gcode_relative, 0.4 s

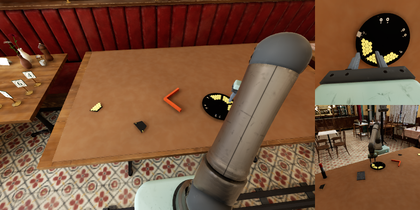R 466 -347 67, 3 5 -100, 49 87 5, 46. Base. Camera 9 141 652, 63 -7 -77, -12 -99 0

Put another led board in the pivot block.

G91 G1 X1.6 Y13.9 Z2.0 A0.0 B0.0 C0.0 S50.5
